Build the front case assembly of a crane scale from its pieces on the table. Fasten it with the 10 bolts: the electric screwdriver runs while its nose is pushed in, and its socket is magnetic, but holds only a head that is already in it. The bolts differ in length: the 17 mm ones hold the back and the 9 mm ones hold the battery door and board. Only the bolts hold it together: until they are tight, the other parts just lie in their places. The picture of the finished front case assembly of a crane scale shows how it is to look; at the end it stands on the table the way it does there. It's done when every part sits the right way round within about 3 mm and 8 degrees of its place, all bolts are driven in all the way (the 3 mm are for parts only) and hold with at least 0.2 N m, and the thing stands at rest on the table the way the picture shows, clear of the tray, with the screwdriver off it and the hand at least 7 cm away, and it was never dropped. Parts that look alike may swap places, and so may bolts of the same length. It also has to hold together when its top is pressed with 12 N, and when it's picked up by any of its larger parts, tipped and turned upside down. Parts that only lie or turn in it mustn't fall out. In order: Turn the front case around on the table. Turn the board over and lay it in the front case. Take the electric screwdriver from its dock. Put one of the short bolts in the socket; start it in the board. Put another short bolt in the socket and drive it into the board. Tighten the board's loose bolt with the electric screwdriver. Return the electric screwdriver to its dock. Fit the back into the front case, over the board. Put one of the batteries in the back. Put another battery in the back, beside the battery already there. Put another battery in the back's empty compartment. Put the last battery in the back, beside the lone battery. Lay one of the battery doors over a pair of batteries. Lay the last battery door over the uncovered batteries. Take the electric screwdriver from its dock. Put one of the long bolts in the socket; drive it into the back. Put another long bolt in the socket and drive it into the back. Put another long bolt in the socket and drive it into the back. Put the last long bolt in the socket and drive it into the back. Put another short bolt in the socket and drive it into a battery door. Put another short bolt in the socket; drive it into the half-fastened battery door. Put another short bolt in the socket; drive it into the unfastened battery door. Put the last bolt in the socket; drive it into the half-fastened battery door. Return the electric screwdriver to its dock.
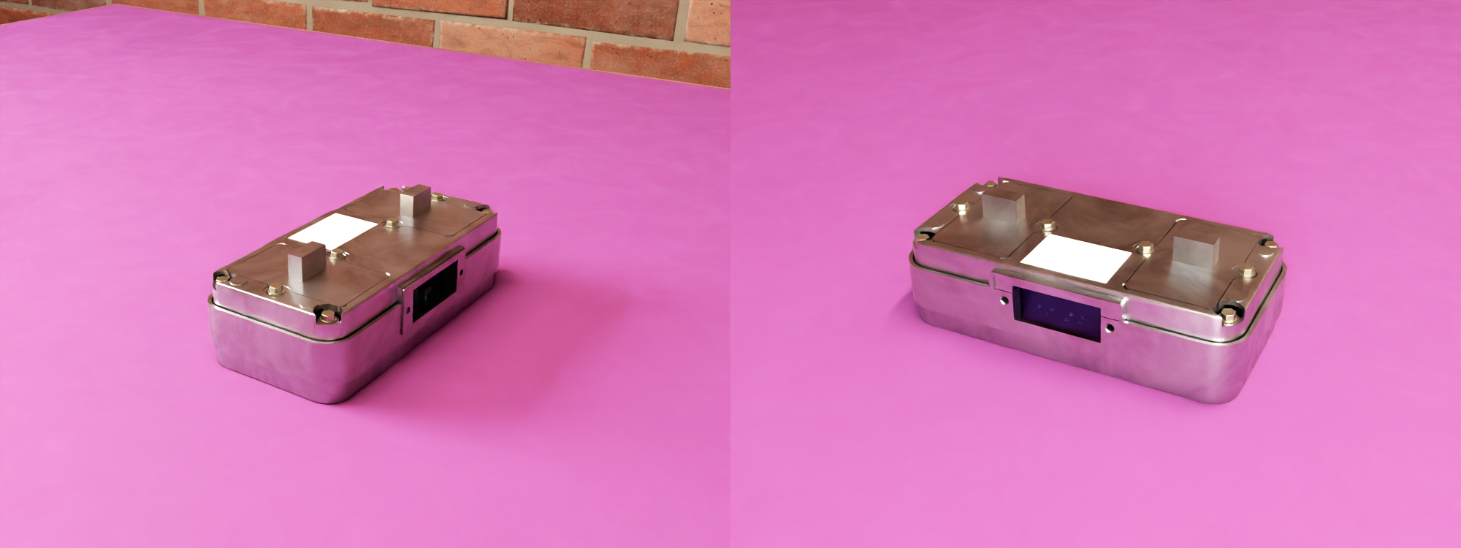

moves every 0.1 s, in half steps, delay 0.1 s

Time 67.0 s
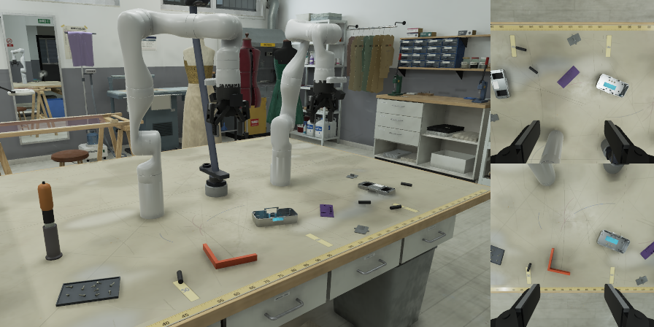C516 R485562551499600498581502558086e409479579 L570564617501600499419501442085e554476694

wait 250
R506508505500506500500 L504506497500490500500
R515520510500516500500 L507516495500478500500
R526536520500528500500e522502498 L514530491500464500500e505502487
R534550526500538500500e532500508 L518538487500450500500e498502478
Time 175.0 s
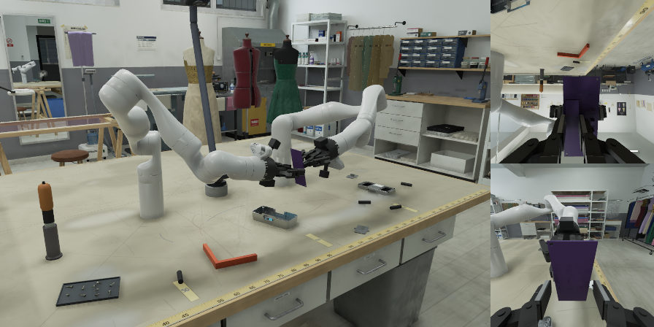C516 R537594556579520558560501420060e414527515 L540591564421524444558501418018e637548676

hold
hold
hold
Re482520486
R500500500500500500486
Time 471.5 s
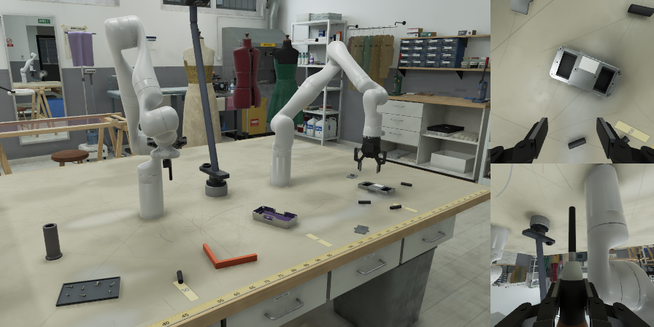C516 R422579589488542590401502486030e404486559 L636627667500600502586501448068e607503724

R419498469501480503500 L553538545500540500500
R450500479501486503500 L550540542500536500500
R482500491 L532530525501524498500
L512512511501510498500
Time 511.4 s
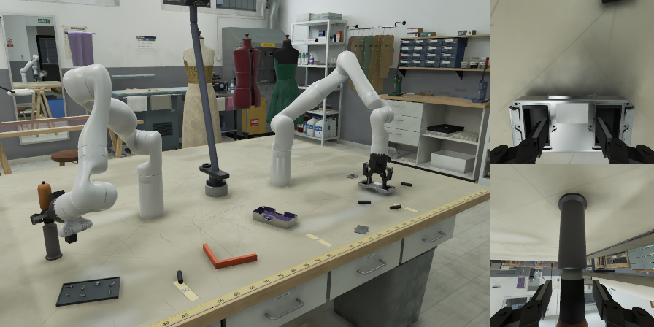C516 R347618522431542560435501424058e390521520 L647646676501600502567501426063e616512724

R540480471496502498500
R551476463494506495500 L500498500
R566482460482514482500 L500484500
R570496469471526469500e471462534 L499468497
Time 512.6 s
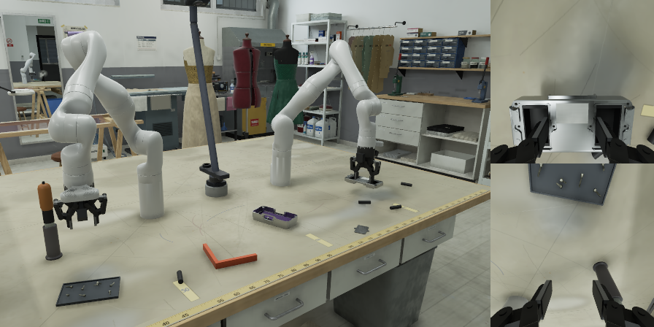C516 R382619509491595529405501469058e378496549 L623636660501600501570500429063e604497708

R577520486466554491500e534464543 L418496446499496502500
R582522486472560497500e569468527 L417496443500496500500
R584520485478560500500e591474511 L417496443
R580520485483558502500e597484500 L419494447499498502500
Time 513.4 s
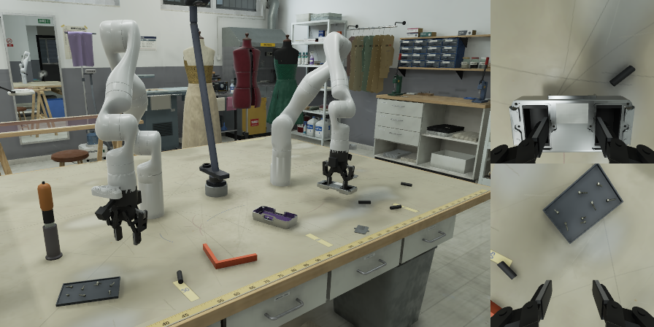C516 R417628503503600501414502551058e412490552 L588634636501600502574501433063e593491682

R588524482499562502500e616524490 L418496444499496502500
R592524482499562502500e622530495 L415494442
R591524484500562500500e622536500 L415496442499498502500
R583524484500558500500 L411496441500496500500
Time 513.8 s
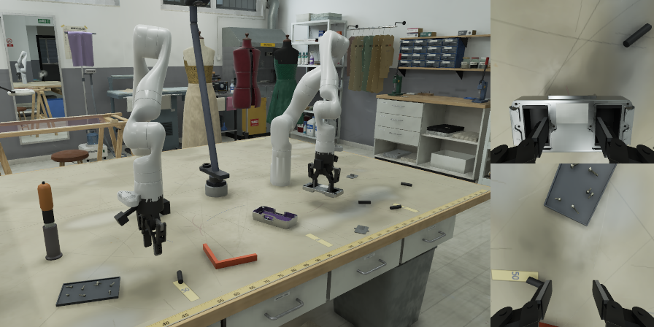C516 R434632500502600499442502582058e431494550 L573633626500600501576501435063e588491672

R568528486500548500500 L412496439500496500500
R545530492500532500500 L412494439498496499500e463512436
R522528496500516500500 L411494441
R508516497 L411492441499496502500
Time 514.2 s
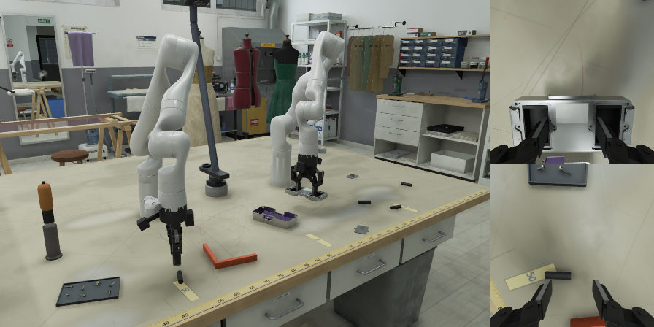C516 R449638497501600498475502597058e447501550 L554632613500600502578501437063e580493658

L413494442499496502500
L421498448
R499500502500500500500 L432500453498498499500
L454506467
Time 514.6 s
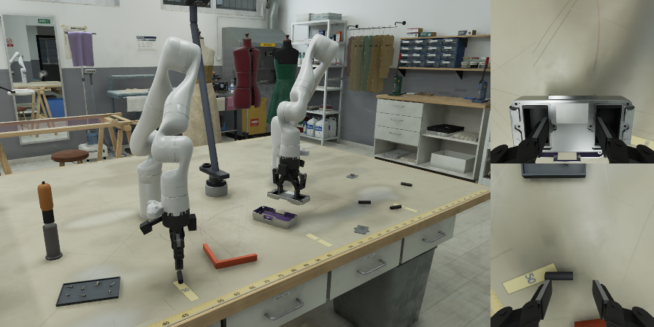C516 R450640497502600498477502597058e448502549 L534631600500600501579501439063e569497643

L472512481
L488510492
hold
L500498500
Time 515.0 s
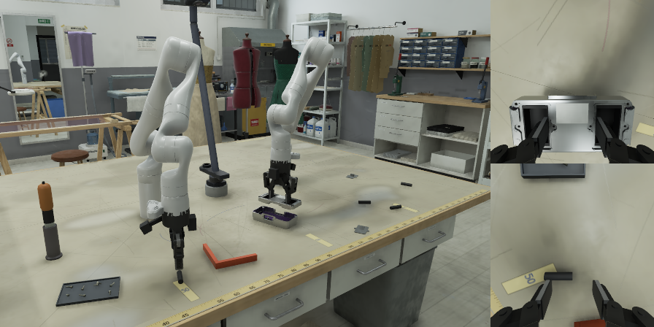C516 R450640497501600498477502597058e448502549 L528633596500600501580501440063e566499639

L500498500500498500500
L500500500
hold
hold
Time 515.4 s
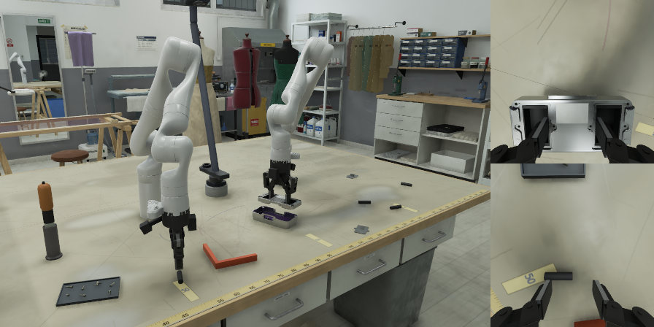C516 R450640497501600498477502597058e448502549 L528633596500600501580501440063e566499639

hold
hold
hold
L500498500
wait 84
L494506490502500501500
L485512481
L481516476503500499500
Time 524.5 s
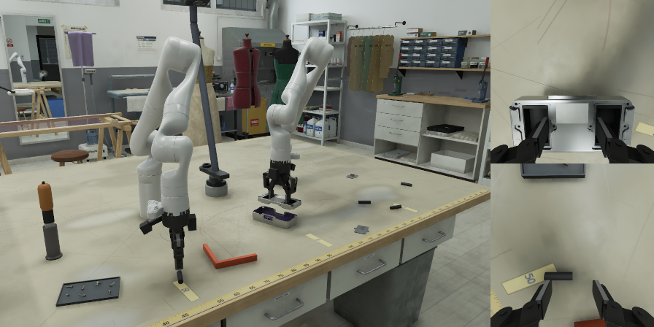C516 R450640497501600498477502597058e449502549 L527634595499600501580501440063e566501636

L481516476504502497500
L483516480503502499500
L489516487502500501500
L495512493
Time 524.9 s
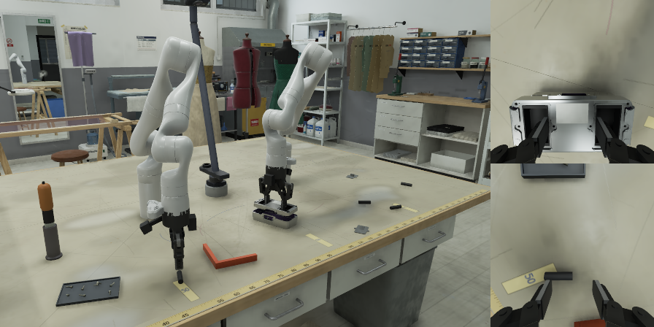C516 R450640497501600498477502597058e449502549 L524637591500600504580502440063e563505631

L499510497502500501500
L500508500504500500500
L500508500504500500500
L500506500
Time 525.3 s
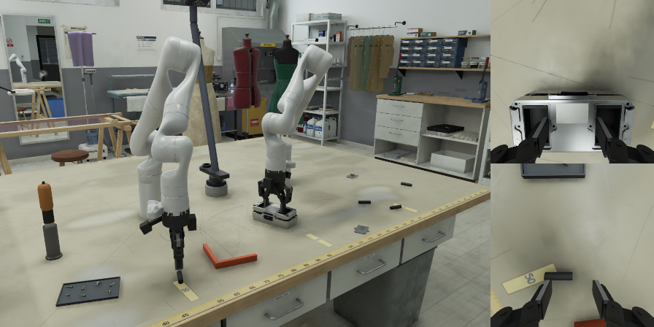C516 R450640497501600498477502597058e448502549 L523640590500600506580504440063e563507629

L500506500502500501500
hold
hold
L502502496
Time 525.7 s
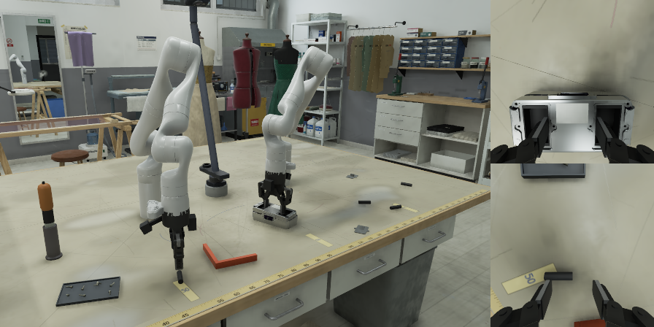C516 R450640497501600498477502597058e448502549 L523641590499600507580505440063e564508627

L503500495
L501500494
L500500496
L502500496498500499500
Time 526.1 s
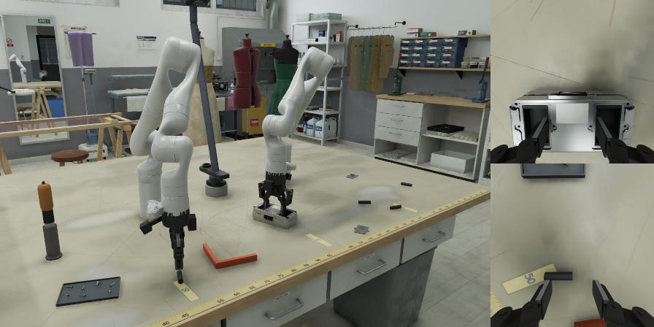C516 R450640497501600498477502597058e449502549 L523641589500600507580505440063e564509627

L501502498496500500500
L500504500496500500500
L500504500494500499500
L499504502
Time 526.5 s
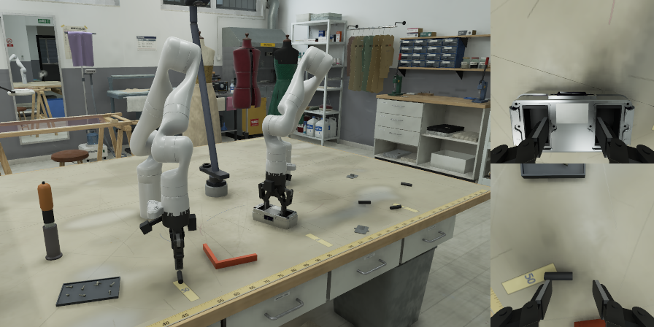C516 R450640497501600498477502597058e449502549 L523642588500600504580502440063e562507628

L499504502496500500500
L499504502
L498506504
hold
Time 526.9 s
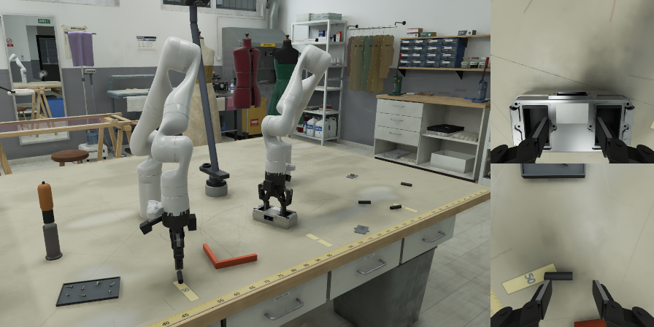C516 R450640497501600498477502597058e448502549 L523642589501600501580500440063e562507629

hold
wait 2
Le441476510
hold
hold
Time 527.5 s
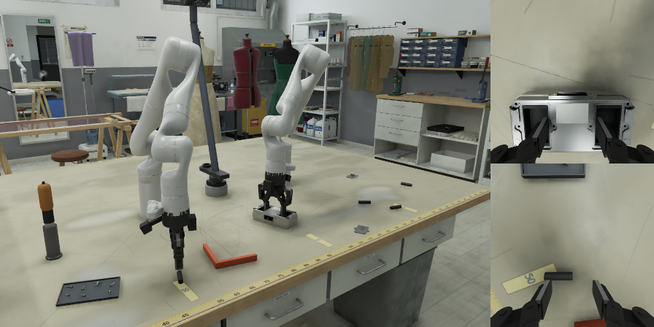C516 R450640497501600498477502597058e448502549 L523642589501600501580500440063e555504630

hold
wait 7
L499506502500500500514
L499506502500500500507
hold
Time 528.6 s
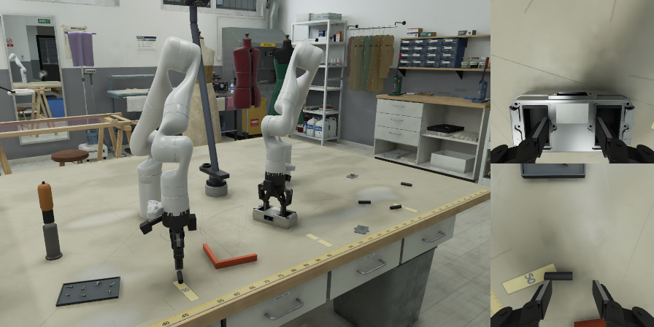C516 R450640497501600498477502597058e449502549 L523642589500600501580500440067e555504630

hold
hold
hold
hold
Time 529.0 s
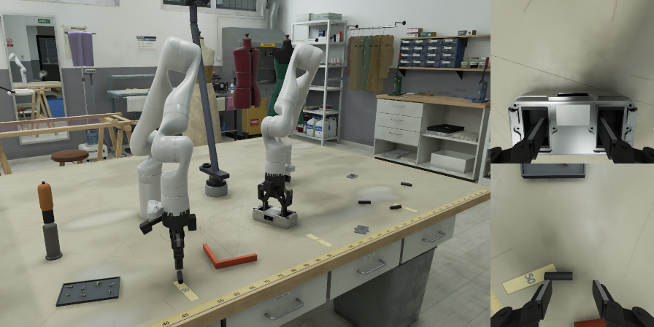C516 R450640497501600498477502597058e448502549 L523643589501600501580500440070e554504630

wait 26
R501500498
R505506487
R507514474
R507518474
R507518477
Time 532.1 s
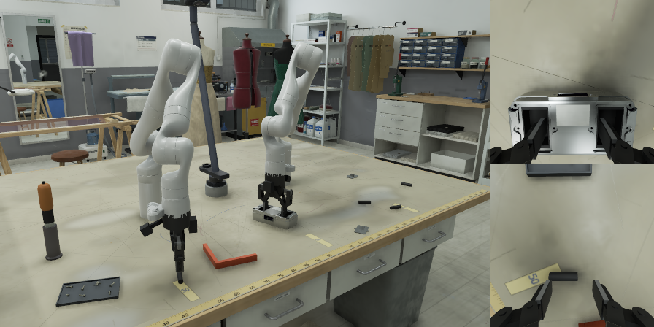C516 R451642493501600498477502597058e450506545 L523643589501600501580500440070e554504630

R505516487
R500514496
R501510498
R500508500
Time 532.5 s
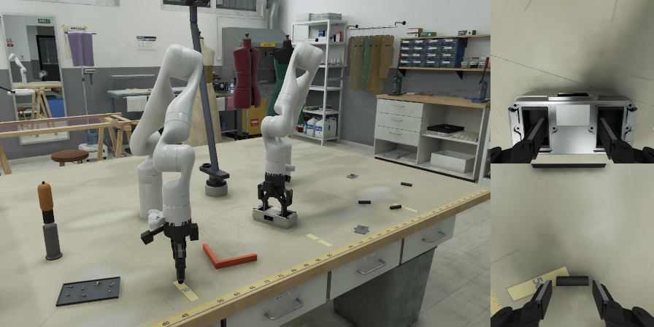C516 R452645491501600498477502597058e451508543 L523643589501600501580500440070e554504630

R499504502
hold
hold
hold
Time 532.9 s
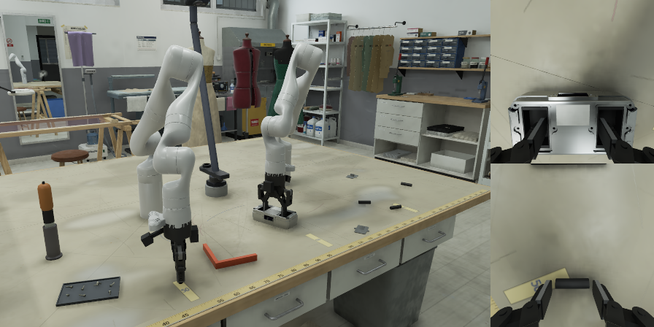C516 R452646491501600498477502597058e451508543 L523643589501600501580500440070e554504630

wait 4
R500500500500500500480
hold
hold
R500502500
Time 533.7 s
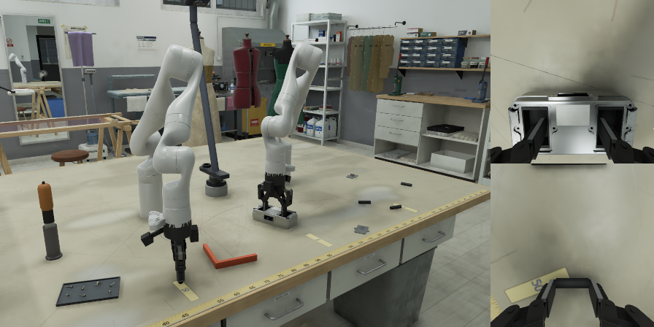C516 R452646491501600498477502597048e451508543 L523643589501600501580500440070e554504630

R500500500
R500498500
R500494500
R500490500
R500490500
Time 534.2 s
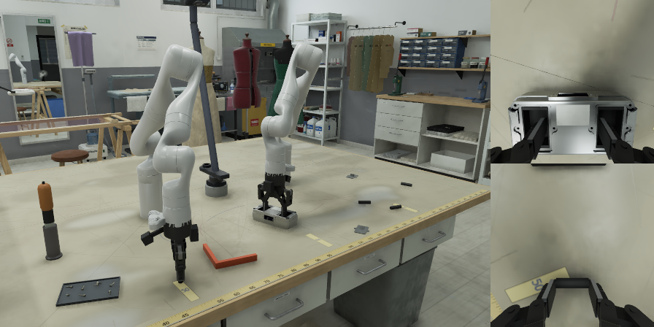C516 R452645491502600498477502597048e450508543 L523643589501600501580500440070e554504630

R500494500
hold
hold
hold
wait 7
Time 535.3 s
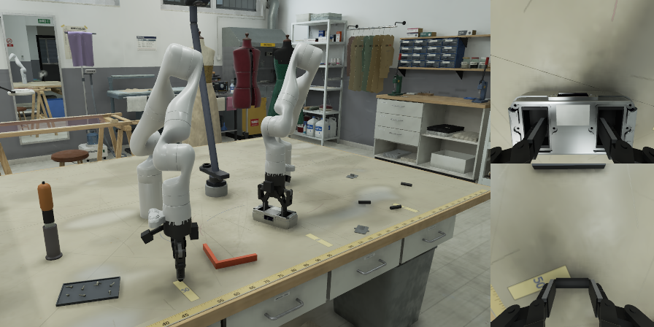C516 R452644491501600498477502597048e450507544 L523643589501600501580500440070e554504630

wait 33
R500494500 L500494500
R500480500 L500478500
R504464505500496500500 L506460501
R512452520500488500500 L519446507500496500500
R525458542500474500500 L543452522500492500500
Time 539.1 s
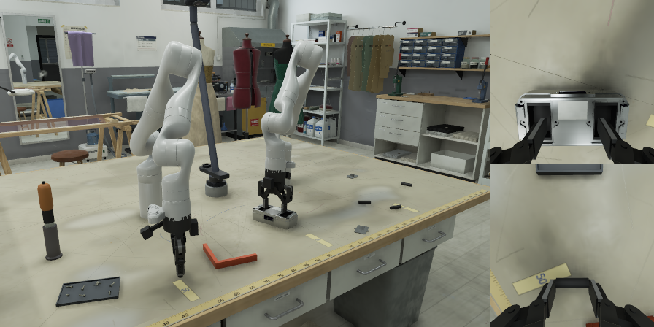C516 R452639492502600498475502597048e449503548 L524637589501600501580500440070e556499635

R538474565500460500500 L567474535500488500500
R547492583500452500500 L587500545502484501500
R550496587500448500500 L595508547502482501500
R550496587500446500500 L594506544500482500500
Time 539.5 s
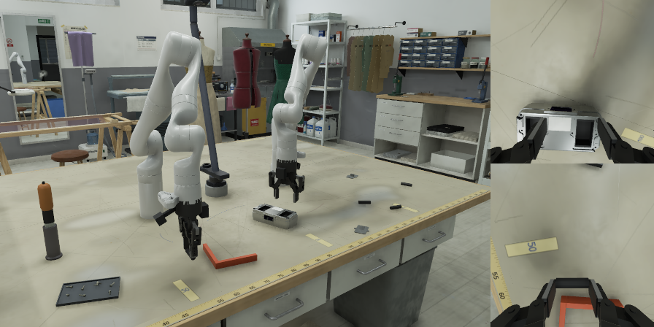C516 R460634507502600499447502585048e448496559 L539633597501600501586500449070e564494645

R550496587500448500500 L594506544500482500500
R552496587500448500500 L596506545502482501500
R552496587500448500500 L593504546502482501500
R552496587500448500500 L593504546500482500488
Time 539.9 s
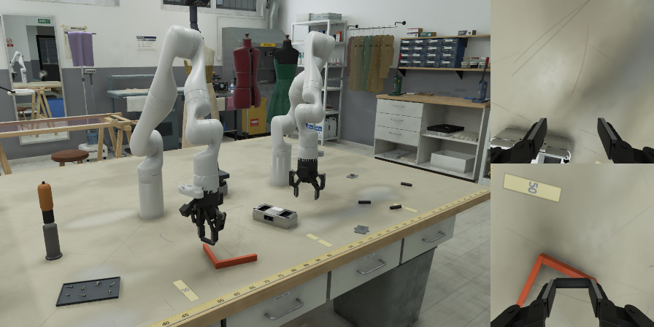C516 R471633526503600500418502557048e449491569 L560634606500600502592501461070e573492654

R552496586500448500500 L596506545500482500500
R552496586502448501500 L596506545500482500500
R550496587500448500500 L592506543500482500500
R550496587500448500500 L592506548500482500500
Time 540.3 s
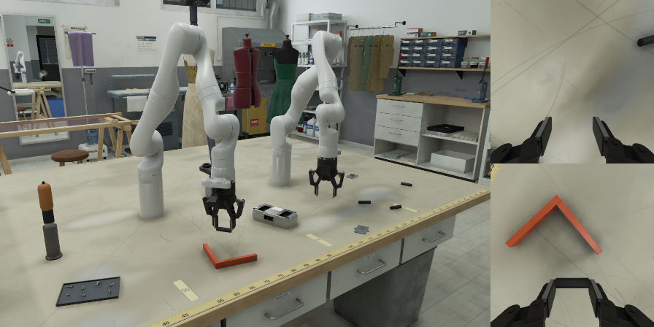C516 R481632544502600501402502521048e450489578 L580635616500600501596501473058e581491663

R549496588500446500500 L592508548500484500500e548506543
R550494587500446500500 L593508546500484500500
R550494587501448498500 L592506543500482500500
R552496586501448498500 L590508544500482500500
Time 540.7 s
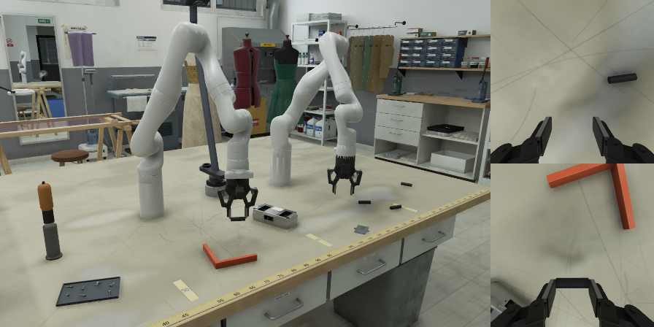C516 R492631563502600501402502481048e452488585 L600636626499600501599501485058e591493672

R552496586500448500500 L580510541500484500500
R550496587500448500500 L561514529500488500500
R550496587500448500500 L536522517
R545498582502450501500 L517522506501498498500
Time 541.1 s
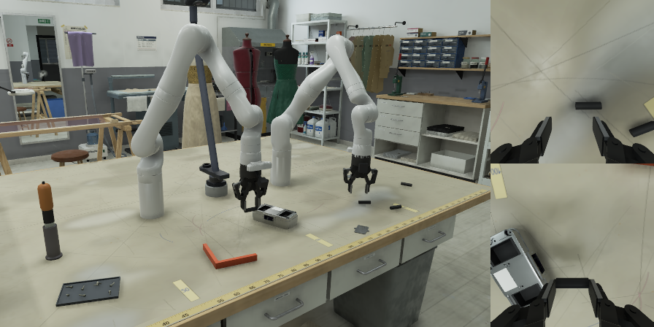C516 R502630581502600502417502445048e456489591 L615639633498600501600502496058e598496676

R541500573502456501500
R533506558501466498500
R524512537501478498500
R510514519500488500500 L500500500
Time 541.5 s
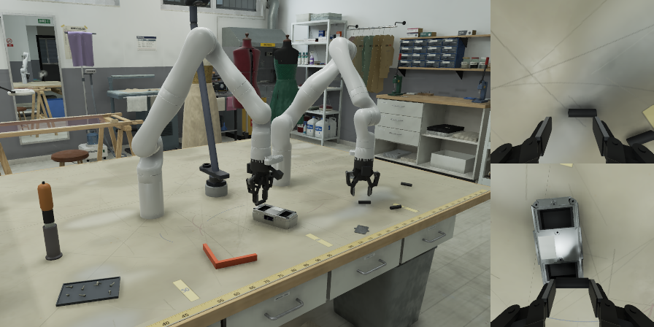C516 R510631595501600502437502423048e461492595 L616641634499600501600501496058e598497675

hold
R501502503
hold
hold
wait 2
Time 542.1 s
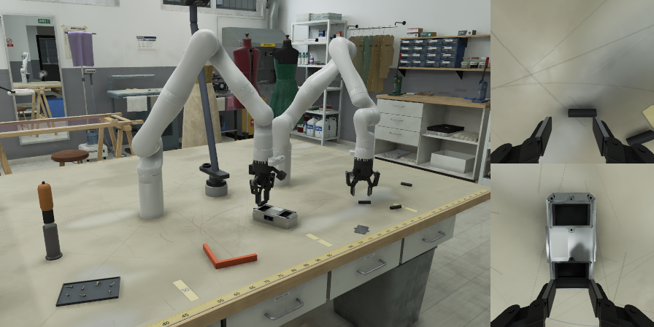C516 R511632596501600502439502421048e462492595 L616641634499600501600501496058e598497675

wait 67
L502500501
L510506498
L520512497
L522518498
L519518498
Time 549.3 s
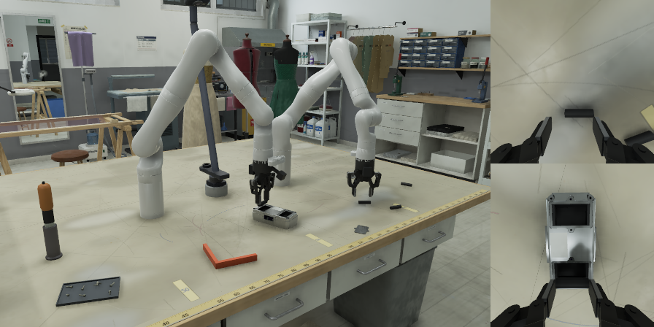C516 R511632596501600502439502421048e462492595 L619643633499600501600501496058e601499674

L509516500
L503512499
L500510500
L499510502
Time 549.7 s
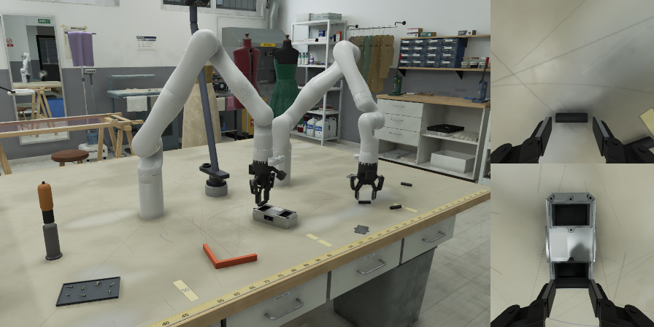C516 R511632596501600502439502421048e462492595 L621646633499600501600501496058e603501673

hold
L498502499
hold
hold
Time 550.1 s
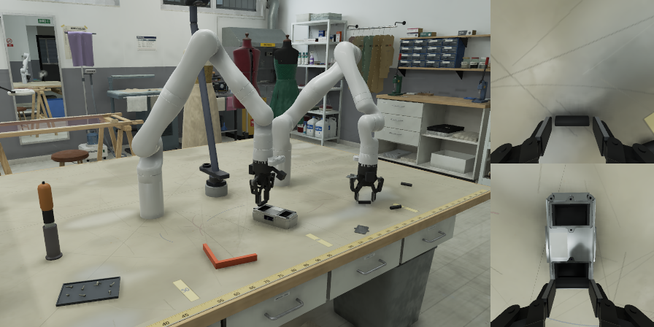C516 R511632596501600502439502421048e462492595 L621647633499600501600501496058e603501673

Le496498495
hold
hold
hold
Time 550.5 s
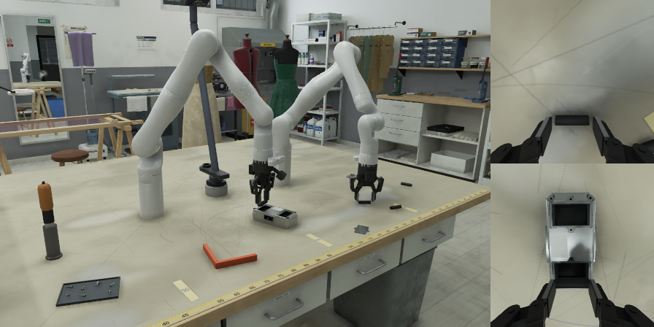C516 R511632596501600502439502421048e462492595 L621647633499600501600501496058e603501672

L500500500500500500480
hold
hold
hold
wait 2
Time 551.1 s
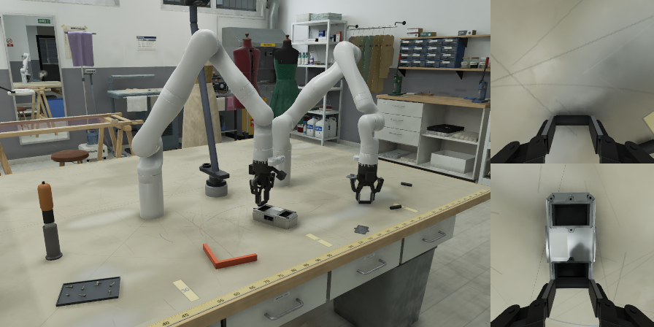C516 R511632596501600502439502421048e462492595 L621647633499600501600501496047e603501672

L500500500
L500496500
L500492500
L500490500
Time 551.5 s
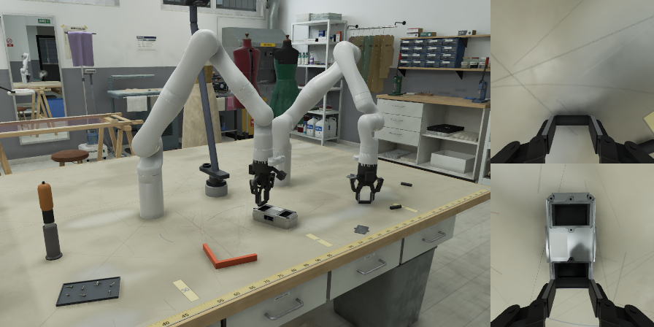C516 R511632596501600502439502421048e462492595 L621646633500600501600501496047e602500673

L500492500
hold
hold
hold
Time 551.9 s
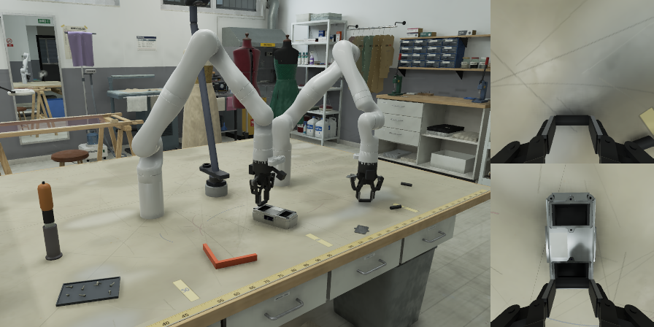C516 R511632596501600502439502421048e462492595 L621645633499600501600501496047e602500673

L500500500
Le493498492
hold
hold
hold
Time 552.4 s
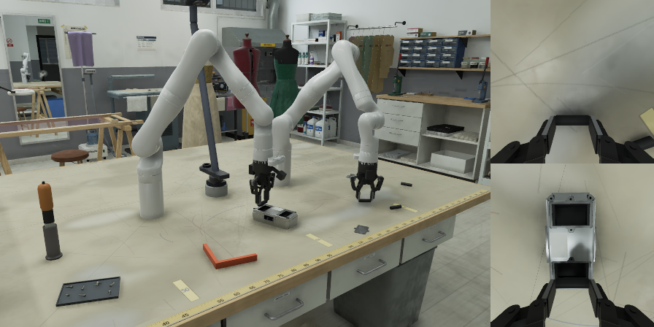C516 R511632596501600502439502421048e462492595 L621645633499600501600501496047e601500672

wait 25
R502504501504498497500
R501510503505498494500
R499512502508500493500
R500512500510500494500
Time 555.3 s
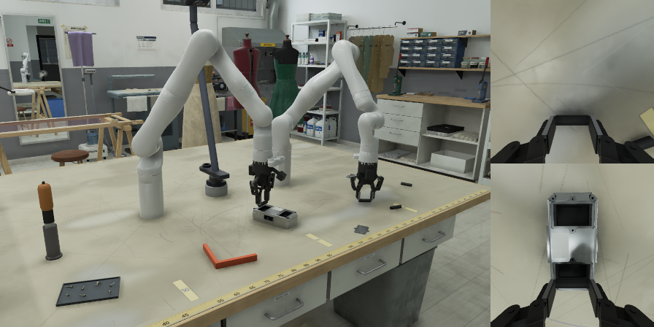C516 R511634597503600505440506420048e462493592 L621645633499600501600501496047e601500672

R501510498507500495500
R498508499504500497500
R500504500
hold
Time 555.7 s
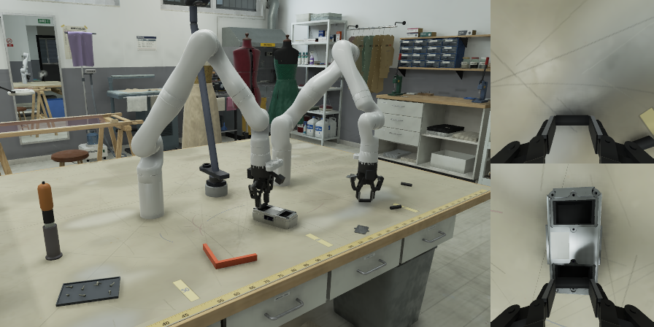C516 R511636596506599509440511421048e462493589 L621645633499600501600501496047e601500672

R500500500
R497500496
R497500496499500502500
R499502497494500503500
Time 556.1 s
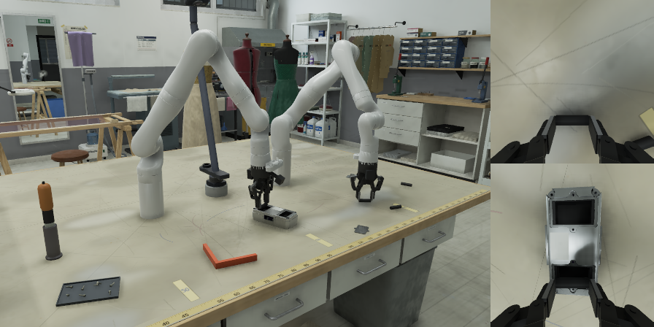C516 R511636596506599509440511421048e462493589 L621645633499600501600501496047e601500672

R500506500491500504500
R499508502493500505500
R502506501495500506500
R502504501495500506500
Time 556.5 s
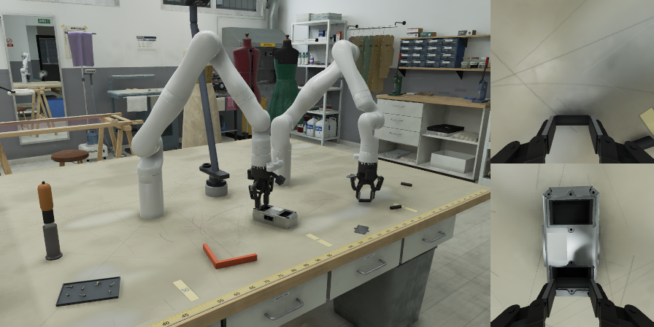C516 R511637596503600504440505420048e465494593 L621645633499600501600501496047e601500672

R502504501
hold
hold
hold
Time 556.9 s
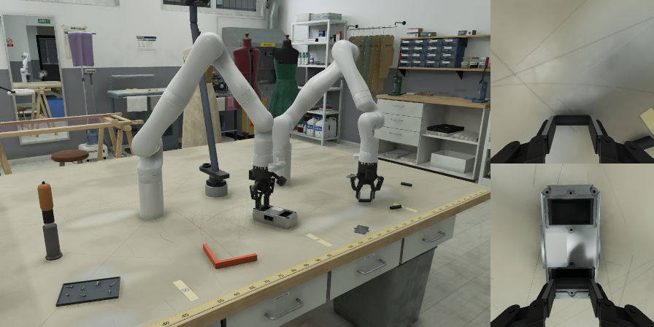C516 R511638596500600502440502420048e466495595 L621645633499600501600501496047e601500672

hold
Re500498509
hold
hold
hold
